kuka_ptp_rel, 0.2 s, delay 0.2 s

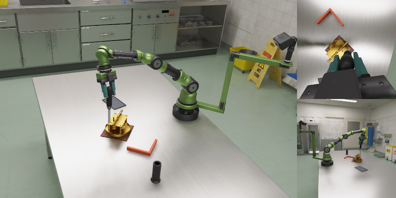R joints 46 50 8 29 -38 132 -150, 426 -330 271, 13 25 -96, 89 -46 0, 38. Camera 1715 333 1079, -82 -28 -50, -36 93 7

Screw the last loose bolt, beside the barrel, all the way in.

PTP_REL {A1 0.10, A2 -0.23, A3 0.10, A4 0.68, A5 0.40, A6 -0.73, A7 0.37}
GRIP(0.0)
